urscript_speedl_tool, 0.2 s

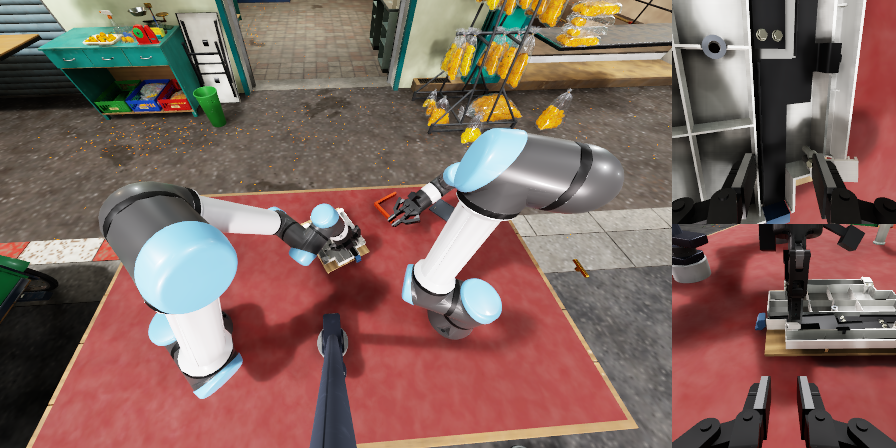R 240 742 521, -78 47 -41, -47 0 88, 20. L 57 798 444, 33 93 18, 81 -38 44, 43. Camera 852, 0 83 56, 100 0 0

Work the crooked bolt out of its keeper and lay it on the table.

speedl(in_tool([0.000, 0.000, 0.000, 0.00, 0.00, 0.00]), a=5) # right
rq_move(195) # right
speedl(in_tool([0.000, 0.000, 0.000, 0.00, 0.00, 0.00]), a=5) # left
rq_move(132) # left
